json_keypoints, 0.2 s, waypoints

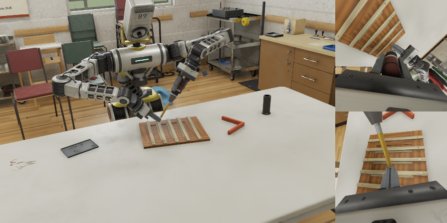R 402 -37 88, 0 72 -70, 100 0 0, 2. L 403 68 217, 0 -58 -82, 37 -76 54, 36. Base. Camera 1744 -518 734, -85 34 -39, 39 92 -5
{"right": {"points": [402.1, -122.8, 171.7, 391.1, -36.9, 87.9, 412.8, -36.9, 87.9]}, "left": {"points": [403.8, 137.4, 314.5, 413.7, 46.7, 231.8, 393.1, 89.2, 201.6]}, "base": [0.0, 0.0, 0.000]}

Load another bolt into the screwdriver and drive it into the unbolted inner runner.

{"right": {"points": [402.7, -121.7, 173.0, 392.5, -35.6, 89.4, 412.5, -35.6, 89.4]}, "left": {"points": [403.5, 137.0, 315.6, 408.9, 61.2, 222.2, 397.7, 74.8, 212.7]}, "base": [-0.1, 0.0, 0.000]}
